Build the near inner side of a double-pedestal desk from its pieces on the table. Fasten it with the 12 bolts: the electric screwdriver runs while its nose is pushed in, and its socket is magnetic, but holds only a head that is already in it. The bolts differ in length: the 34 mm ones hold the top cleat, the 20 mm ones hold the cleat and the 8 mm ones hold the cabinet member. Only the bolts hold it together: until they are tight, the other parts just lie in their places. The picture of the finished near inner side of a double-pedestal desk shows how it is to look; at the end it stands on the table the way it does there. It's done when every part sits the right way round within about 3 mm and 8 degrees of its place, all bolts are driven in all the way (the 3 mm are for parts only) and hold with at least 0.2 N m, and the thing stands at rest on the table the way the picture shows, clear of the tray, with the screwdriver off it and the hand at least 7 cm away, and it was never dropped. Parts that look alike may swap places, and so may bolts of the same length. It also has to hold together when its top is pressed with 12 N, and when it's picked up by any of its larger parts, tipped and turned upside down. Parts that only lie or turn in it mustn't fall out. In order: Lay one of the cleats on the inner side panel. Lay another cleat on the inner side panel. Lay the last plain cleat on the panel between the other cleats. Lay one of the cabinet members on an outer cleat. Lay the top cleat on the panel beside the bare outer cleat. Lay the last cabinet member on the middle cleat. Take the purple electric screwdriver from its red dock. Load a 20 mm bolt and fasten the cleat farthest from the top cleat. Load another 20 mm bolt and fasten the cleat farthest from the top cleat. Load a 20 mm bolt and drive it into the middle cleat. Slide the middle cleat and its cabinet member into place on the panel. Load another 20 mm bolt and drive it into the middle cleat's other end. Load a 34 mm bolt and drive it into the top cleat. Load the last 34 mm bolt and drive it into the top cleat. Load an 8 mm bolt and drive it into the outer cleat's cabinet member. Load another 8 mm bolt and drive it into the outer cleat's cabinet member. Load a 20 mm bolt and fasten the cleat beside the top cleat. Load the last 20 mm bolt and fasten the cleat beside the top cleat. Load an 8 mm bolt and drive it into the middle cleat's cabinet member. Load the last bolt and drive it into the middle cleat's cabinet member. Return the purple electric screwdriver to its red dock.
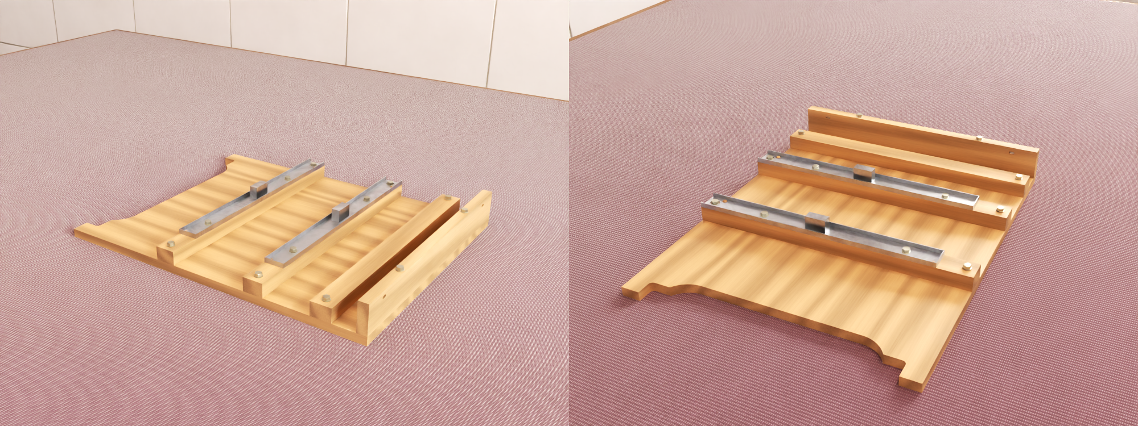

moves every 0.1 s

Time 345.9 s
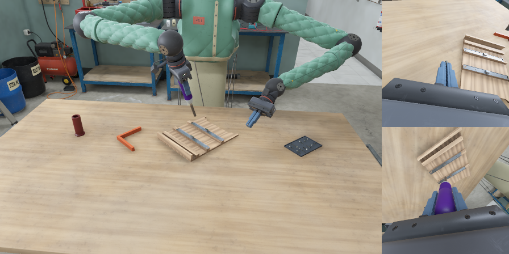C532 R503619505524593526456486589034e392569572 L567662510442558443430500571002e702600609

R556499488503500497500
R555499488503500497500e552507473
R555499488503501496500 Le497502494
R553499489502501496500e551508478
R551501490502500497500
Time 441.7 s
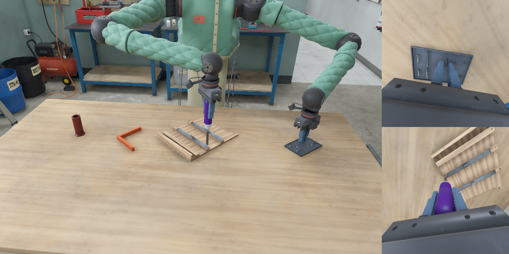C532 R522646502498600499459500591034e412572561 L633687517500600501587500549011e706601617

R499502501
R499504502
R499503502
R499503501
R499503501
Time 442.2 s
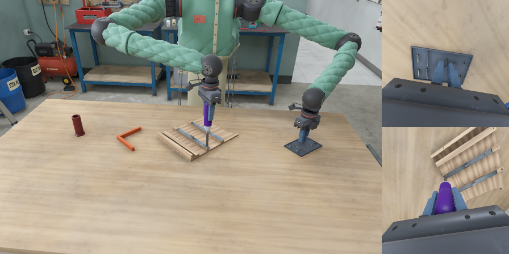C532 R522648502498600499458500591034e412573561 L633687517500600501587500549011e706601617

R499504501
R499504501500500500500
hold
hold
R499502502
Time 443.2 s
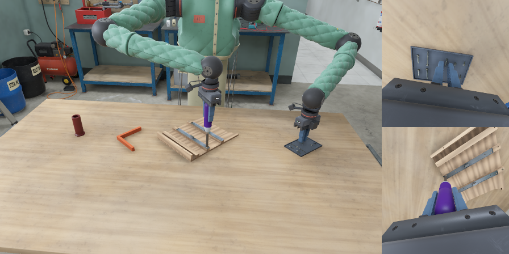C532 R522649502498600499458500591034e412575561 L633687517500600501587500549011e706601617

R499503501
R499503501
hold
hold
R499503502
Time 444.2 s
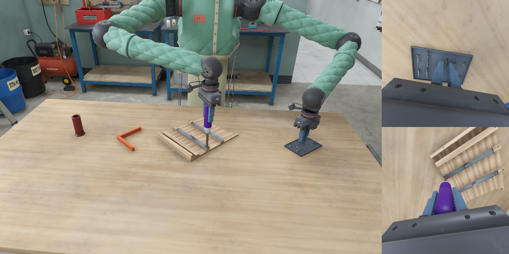C532 R522650502498600499458500591034e412577561 L633687517500600501587500549011e705601617

hold
hold
R499503501
hold
hold
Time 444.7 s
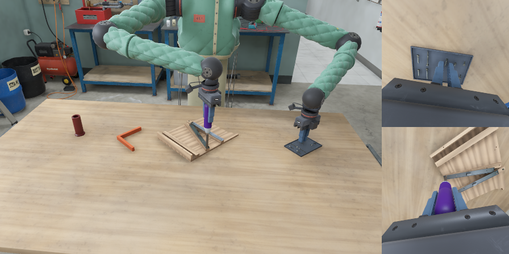C532 R522650502498600500458500591034e412577562 L633687518500600501587500549011e705601617

R499503502
hold
hold
hold
hold
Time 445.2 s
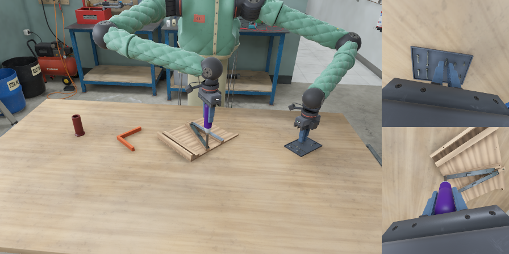C532 R523651502498600499458500591034e412577562 L633687518500600501587500549011e705601617

hold
R499503501 L500499501
L500501500
L500504500
R499503502 L500505500
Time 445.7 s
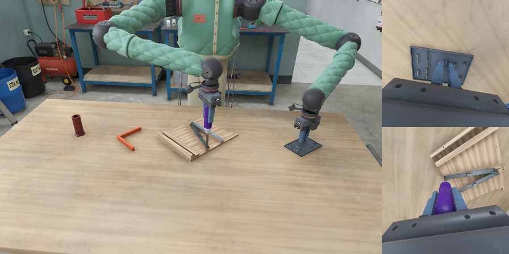C532 R523651502498600500458500591034e412577561 L633688517500600501587500549011e705601617

L500504501
L500503501
hold
hold
L500499501499499500496
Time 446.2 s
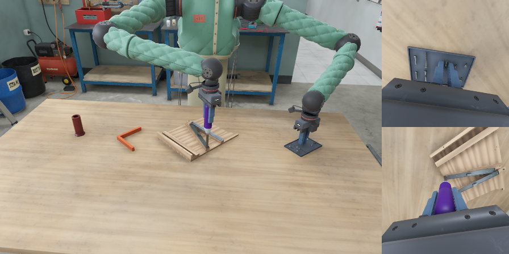C532 R523651502498600499458500591034e412578562 L633690517500600501587500549011e705602617

R498503501
L499498501500500500500
hold
hold
R499503502
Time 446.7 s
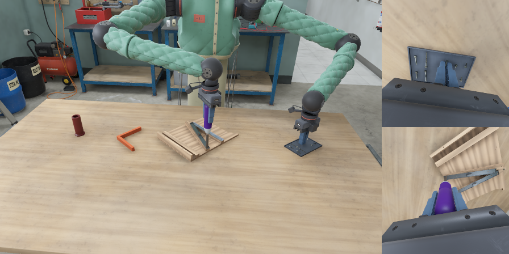C532 R523651502498600500458500591034e412578562 L633690517499600501587500549004e705602617

L499499502
L499498503
hold
L499499501
hold
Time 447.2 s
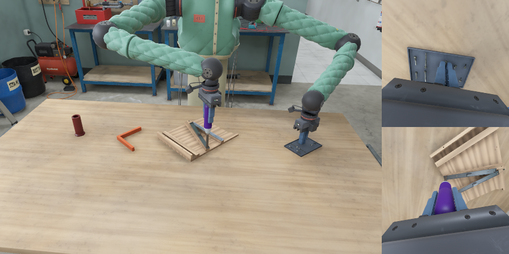C532 R523651502498600499458500591034e412578562 L633690518500600501587500549004e705602617

hold
L500498501500500500495
hold
hold
hold
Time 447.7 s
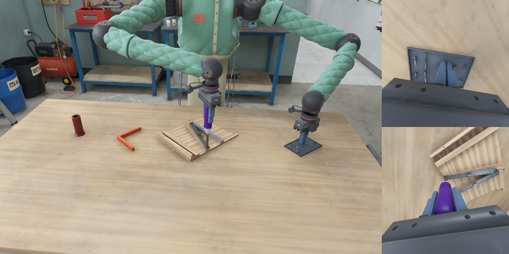C532 R523651502498600499458500591034e412578561 L633690518499600501587500549002e705602617

hold
hold
hold
hold
hold
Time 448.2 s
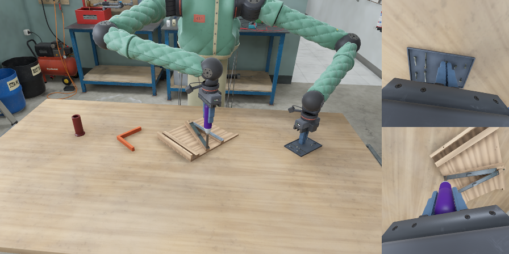C532 R523651502498600499458500591034e412578562 L633690518499600501587500549002e705602617

hold
hold
hold
hold
hold
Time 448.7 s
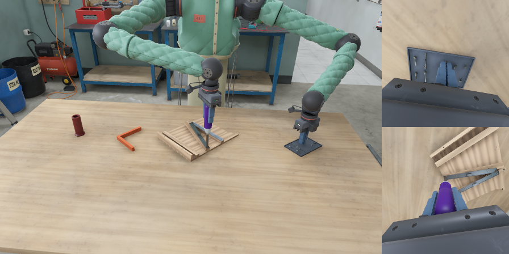C532 R523651502498600499458500591034e412578561 L633690518499600501587500549002e705602617

hold
hold
hold
hold
hold
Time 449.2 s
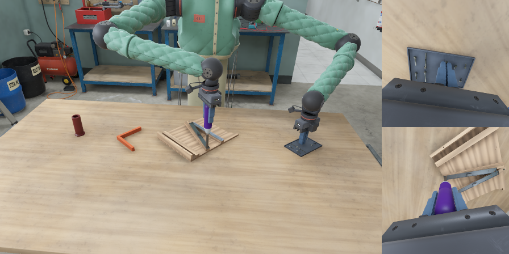C532 R523651502498600499458500591034e412578561 L633690518499600501587500549002e705602617

hold
hold
hold
hold
hold
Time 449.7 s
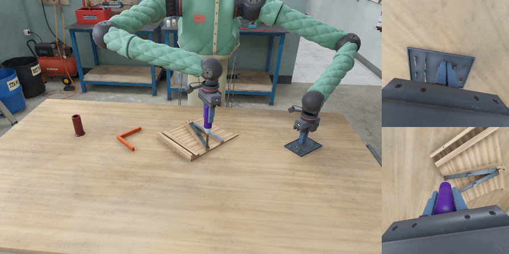C532 R523651502498600499458500591034e412578562 L633690518499600501587500549002e705602617

hold
hold
hold
hold
hold
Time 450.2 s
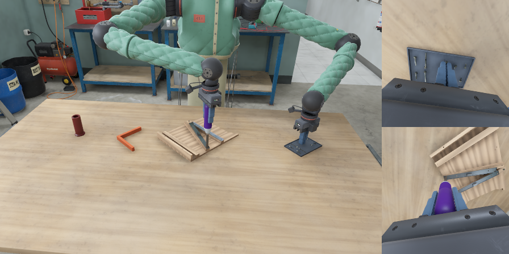C532 R523651502498600499458500591034e412578561 L633690518499600501587500549002e705602617

hold
hold
hold
hold
hold
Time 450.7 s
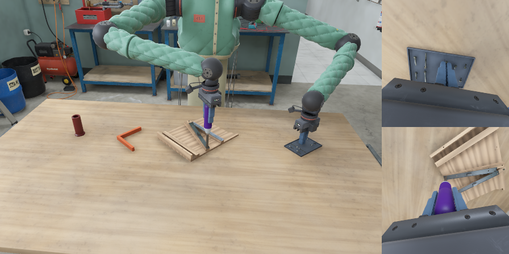C532 R523651502498600499458500591034e412578561 L633690518499600501587500549002e705602617

hold
hold
hold
hold
hold
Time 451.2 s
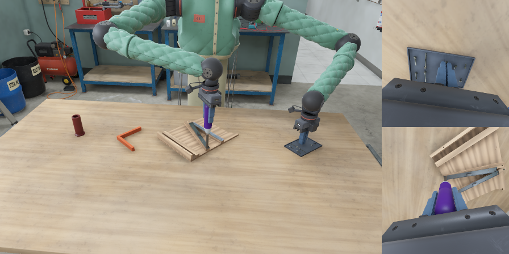C532 R523651502498600499458500591034e412578561 L633690518499600501587500549002e705602617

hold
hold
hold
hold
hold
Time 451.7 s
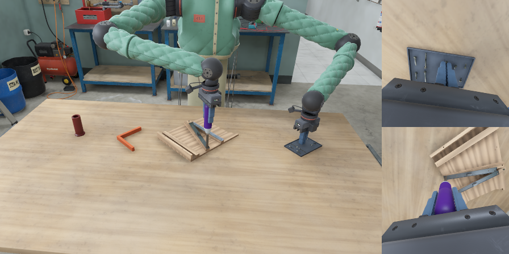C532 R523651502498600499458500591034e412578561 L633690518499600501587500549002e705602617

hold
hold
hold
hold
hold
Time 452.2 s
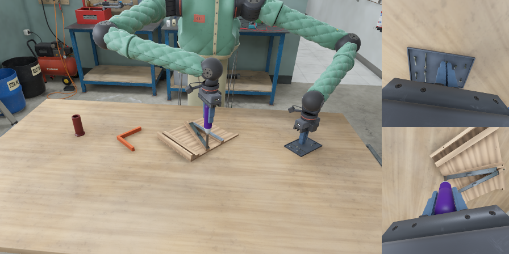C532 R523651502498600499458500591034e412578561 L633690518499600501587500549002e705602617

hold
hold
hold
hold
hold
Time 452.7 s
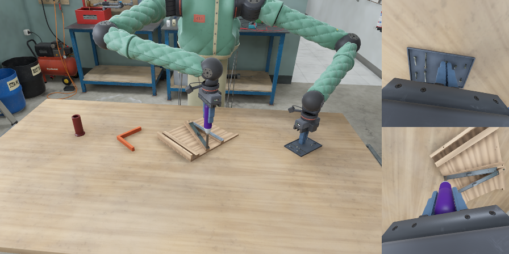C532 R523651502498600499458500591034e412578561 L633690518499600501587500549002e705602617

hold
hold
hold
hold
hold
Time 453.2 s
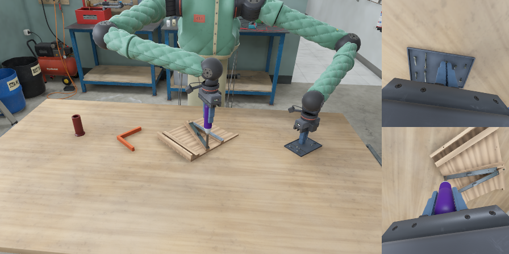C532 R523651502498600499458500591034e412578561 L633690518499600501587500549002e705602617

hold
hold
hold
hold
hold
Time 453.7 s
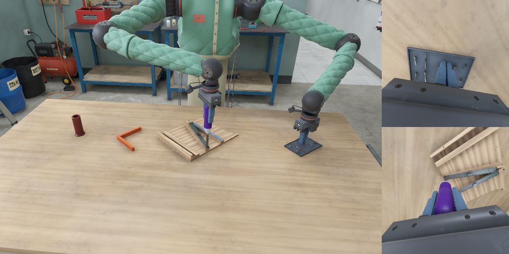C532 R523651502498600499458500591034e412578561 L633690518499600501587500549002e705602617

hold
hold
hold
hold
hold
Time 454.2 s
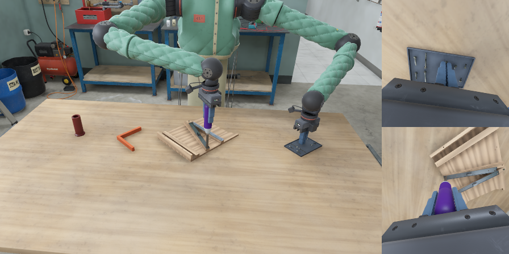C532 R523651502498600499458500591034e412578562 L633690518499600501587500549002e705602617

hold
hold
hold
hold
hold
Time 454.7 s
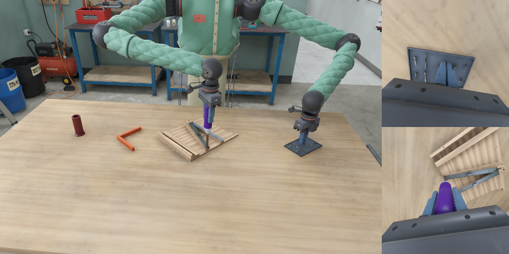C532 R523651502498600499458500591034e412578561 L633690518499600501587500549002e705602617

hold
hold
hold
hold
hold
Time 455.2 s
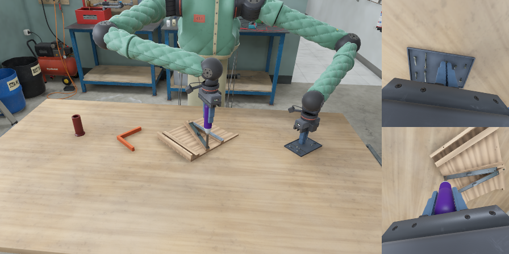C532 R523651502498600499458500591034e412578562 L633690518499600501587500549002e705602617

hold
hold
hold
hold
hold
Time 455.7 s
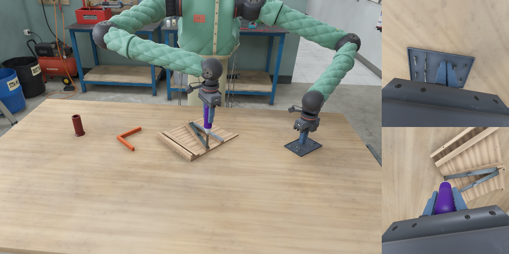C532 R523651502498600499458500591034e412578561 L633690518499600501587500549002e705602617

hold
hold
hold
hold
hold
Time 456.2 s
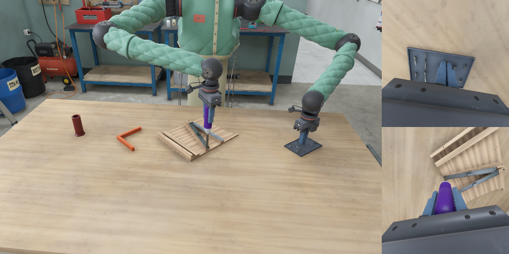C532 R523651502498600499458500591034e412578561 L633690518499600501587500549002e705602617

hold
hold
hold
hold
hold
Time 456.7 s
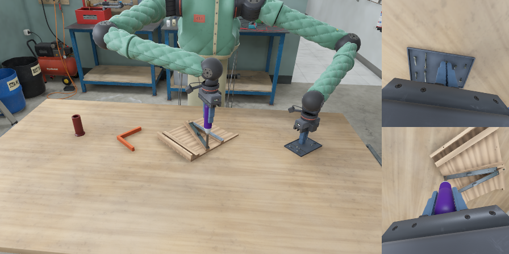C532 R523651502498600499458500591034e412578561 L633690518499600501587500549002e705602617

hold
hold
hold
hold
hold
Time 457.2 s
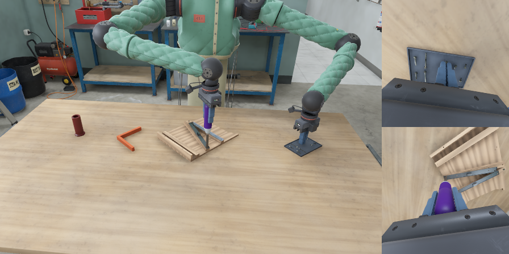C532 R523651502498600499458500591034e412578561 L633690518499600501587500549002e705602617

hold
hold
hold
hold
hold
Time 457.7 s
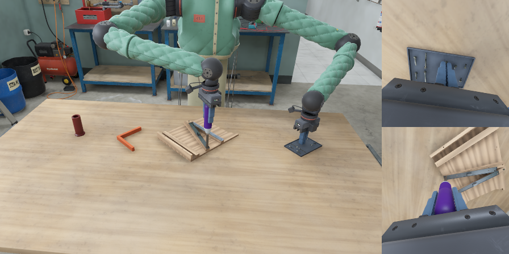C532 R523651502498600499458500591034e412578562 L633690518499600501587500549002e705602617

hold
hold
hold
hold
hold
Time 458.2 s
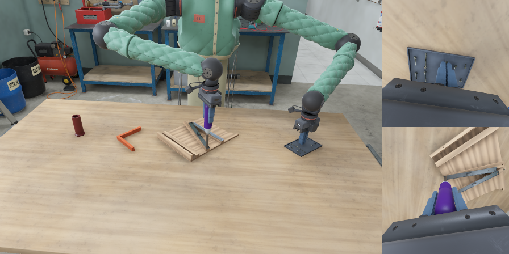C532 R523651502498600499458500591034e412578561 L633690518499600501587500549002e705602617

hold
hold
hold
hold
hold
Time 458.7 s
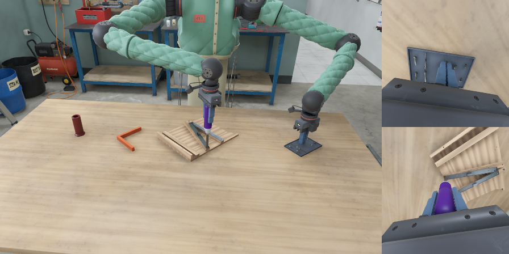C532 R523651502498600499458500591034e412578561 L633690518499600501587500549002e705602617

hold
hold
hold
hold
hold
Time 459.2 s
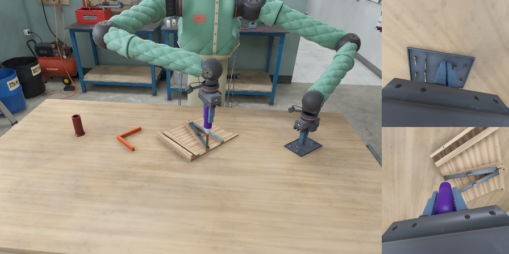C532 R523651502498600499458500591034e412578561 L633690518499600501587500549002e705602617

hold
hold
hold
hold
hold
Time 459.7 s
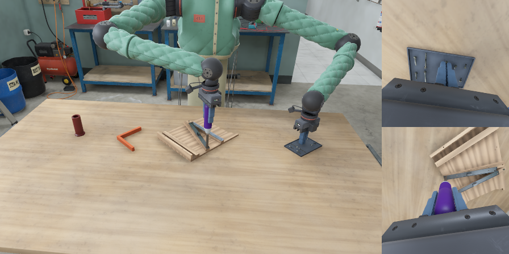C532 R523651502498600499458500591034e412578561 L633690518499600501587500549002e705602617

hold
hold
hold
hold
hold
